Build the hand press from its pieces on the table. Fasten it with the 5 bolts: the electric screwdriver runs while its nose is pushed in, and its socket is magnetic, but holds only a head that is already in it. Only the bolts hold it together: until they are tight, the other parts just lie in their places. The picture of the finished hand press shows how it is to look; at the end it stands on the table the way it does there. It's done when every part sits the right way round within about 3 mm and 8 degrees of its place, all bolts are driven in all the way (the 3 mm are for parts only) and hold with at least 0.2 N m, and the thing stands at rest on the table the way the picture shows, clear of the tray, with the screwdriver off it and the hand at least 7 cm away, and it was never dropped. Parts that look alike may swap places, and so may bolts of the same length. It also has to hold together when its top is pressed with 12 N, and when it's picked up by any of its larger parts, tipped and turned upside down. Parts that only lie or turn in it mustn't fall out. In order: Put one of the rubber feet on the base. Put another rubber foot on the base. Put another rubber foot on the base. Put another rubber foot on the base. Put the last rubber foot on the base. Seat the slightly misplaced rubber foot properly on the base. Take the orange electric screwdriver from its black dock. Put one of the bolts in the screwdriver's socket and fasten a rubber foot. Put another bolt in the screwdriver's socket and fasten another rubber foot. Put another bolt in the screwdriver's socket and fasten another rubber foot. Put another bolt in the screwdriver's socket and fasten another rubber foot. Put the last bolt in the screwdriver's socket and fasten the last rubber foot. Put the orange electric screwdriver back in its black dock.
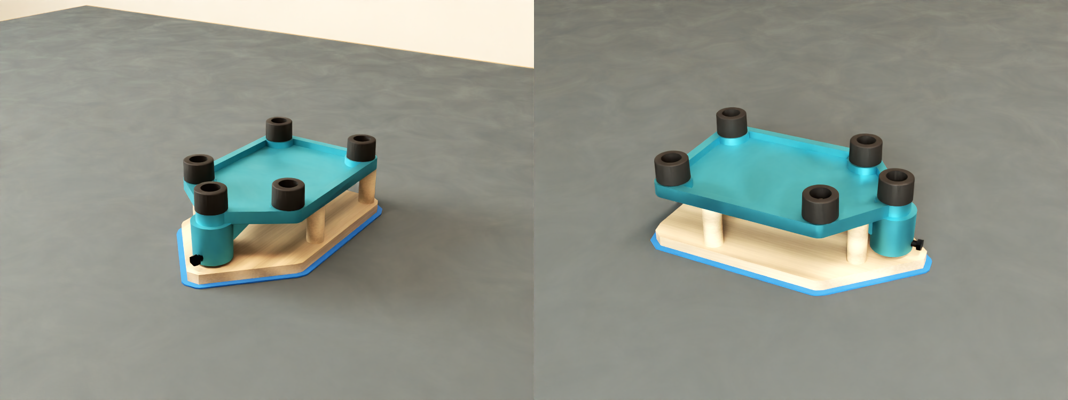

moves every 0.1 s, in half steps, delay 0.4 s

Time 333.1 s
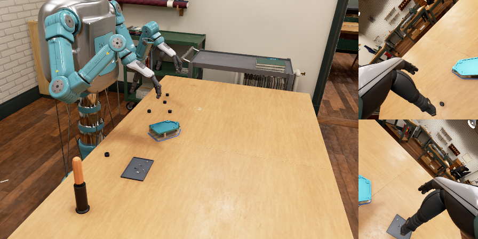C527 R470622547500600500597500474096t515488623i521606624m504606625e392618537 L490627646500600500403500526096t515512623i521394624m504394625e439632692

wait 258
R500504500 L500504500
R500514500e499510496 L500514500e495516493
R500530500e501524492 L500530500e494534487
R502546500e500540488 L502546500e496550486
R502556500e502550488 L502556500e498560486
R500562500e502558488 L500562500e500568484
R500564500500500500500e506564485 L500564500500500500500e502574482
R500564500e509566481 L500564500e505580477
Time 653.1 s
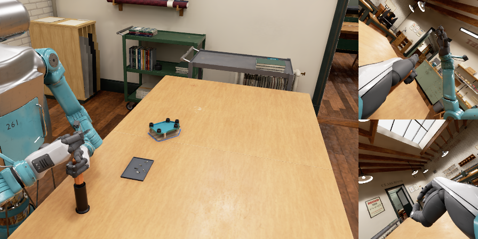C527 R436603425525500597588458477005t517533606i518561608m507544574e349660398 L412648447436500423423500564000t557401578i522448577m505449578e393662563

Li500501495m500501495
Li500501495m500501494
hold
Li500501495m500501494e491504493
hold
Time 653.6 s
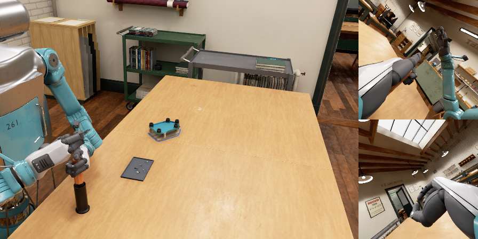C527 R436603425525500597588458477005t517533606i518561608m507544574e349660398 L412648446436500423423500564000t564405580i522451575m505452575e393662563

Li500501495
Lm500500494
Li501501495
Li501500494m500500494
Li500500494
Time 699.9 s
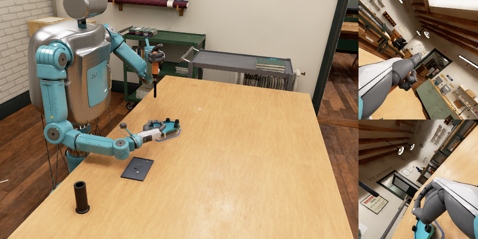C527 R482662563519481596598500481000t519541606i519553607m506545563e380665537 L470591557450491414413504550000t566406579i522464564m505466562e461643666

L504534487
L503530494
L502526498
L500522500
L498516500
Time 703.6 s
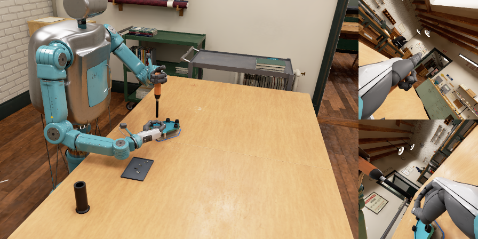C527 R482662563519481596598500481000t519541606i519553607m506545563e380665537 L473608548449490415414505551000t566406579i522464564m505466562e460645665

R500498500497502490500e502500500 L500506500
R500498500497502494500
R500500500 L500502498
hold
hold
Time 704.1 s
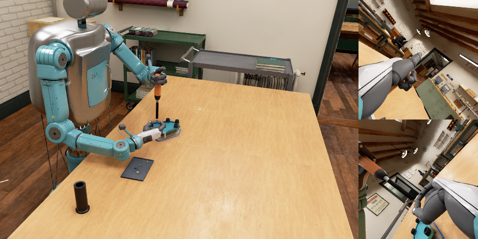C527 R482662563520481596597492478000t518541606i519554607m506545563e380666539 L473609548449490415414505551000t566406579i522464564m505466562e459645665

hold
hold
hold
hold
hold
hold
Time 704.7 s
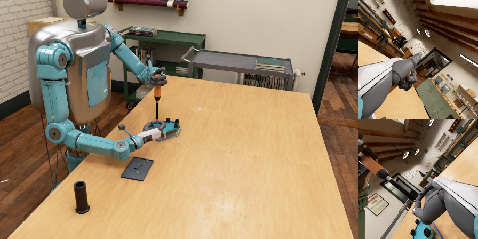C527 R482662563520482596597490478000t518541606i519554608m506545563e380666539 L473610548449490415414505551000t566406579i522464564m505466562e459645665

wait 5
Rt501505497
hold
L500500502
L500502502
hold
hold
L500500500
hold
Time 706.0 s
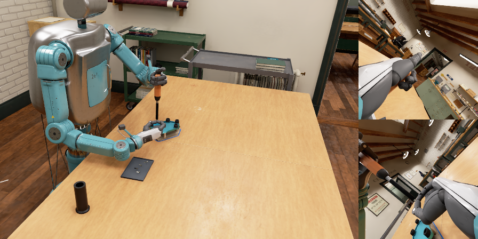C527 R482662563520482596597490478000t518541606i519554608m506545563e380666539 L473610548449490415414505551000t566406579i522464564m505466562e459645666

hold
L500500500
hold
hold
Le491506495
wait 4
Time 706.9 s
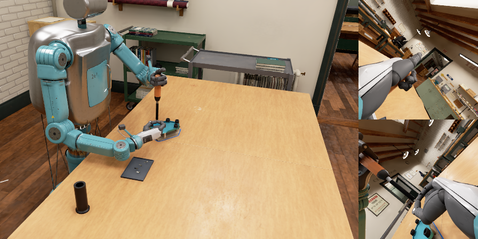C527 R482662563520482596597490478000t518541606i519554608m506545563e380666539 L473610548449490415414505551000t566406579i522464564m505466562e459645666

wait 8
L500500500
hold
L500502500
hold
hold
L498502500
hold
hold
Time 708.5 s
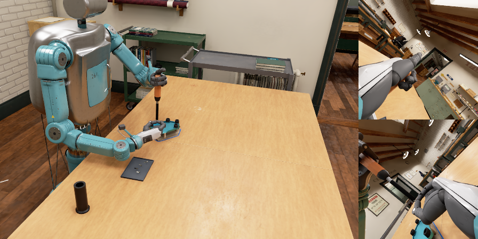C527 R482662563520482596597490478000t518541606i519554608m506545563e380666539 L473610548449490415414505551000t566406579i522464564m505466562e458646665

hold
hold
hold
hold
hold
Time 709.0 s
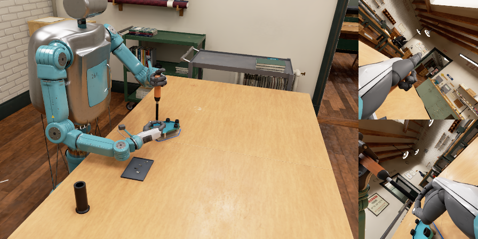C527 R482662563520482596597491478000t518541606i519554608m506545563e380666539 L473611548449490415414505551000t566406579i522464564m505466562e458646665

hold
Le482516488
hold
L498500500
hold
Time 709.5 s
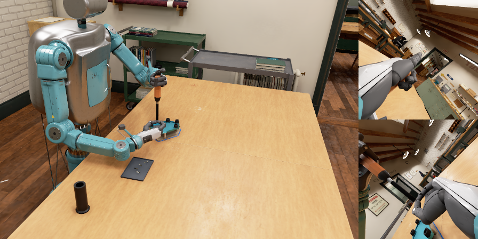C527 R482662563520482596597490478000t518541606i519554608m506545563e380666539 L473611548449490415414505551000t566406579i522464564m505466561e458646665

hold
L500500500
L500502500
hold
hold
hold
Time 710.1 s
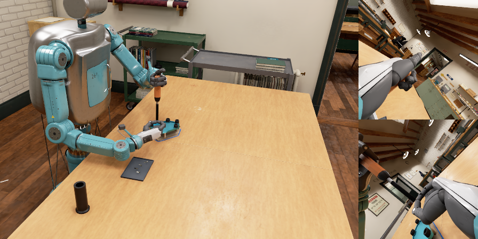C527 R482662563520482596597490478000t518541606i519553608m506545563e380666539 L473611548449490415414505551000t566406579i522464564m505466561e456648664

hold
hold
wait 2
L500498500
L500494500
L500488500
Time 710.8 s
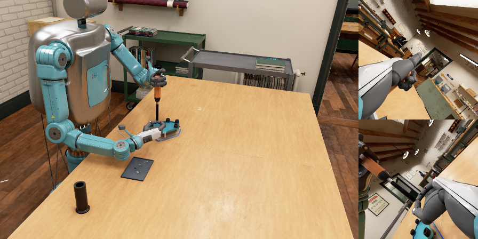C527 R482662563520482596597491478000t518541606i519554608m506545563e380666539 L473611548449490415414505551000t566406579i522464564m505466561e456648664

L500482500
L498478500
L498478500
Ri501496498 L500482500
R500500500t500504498 L500488500
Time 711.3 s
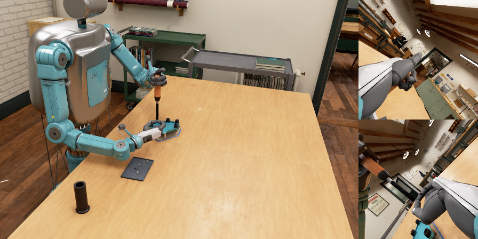C527 R482662563520481596597490478000t518541606i519554608m506545563e380666539 L473610548449490415414505551000t566406579i522464564m505466561e456648663

L500500500
hold
hold
Rt500505497
hold
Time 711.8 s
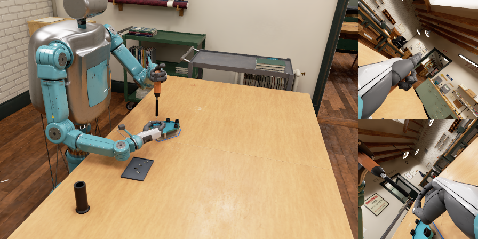C527 R482662563520482596597491478000t518542606i520552607m506545563e380666539 L473606548449490415414505551000t566406579i522464564m505466561e456648662

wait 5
L500496500
L500490500
R498500498500502500500t500504498 L501488504
R495500495500508500500t500499499i500501500m500499504 L500490512500502500500
R492500489500514500500t500493500i499507501m500499508e471500498 L500502526500506500500
R488500485500520500500t499491501i498509501m500499511 L500524546500512500500
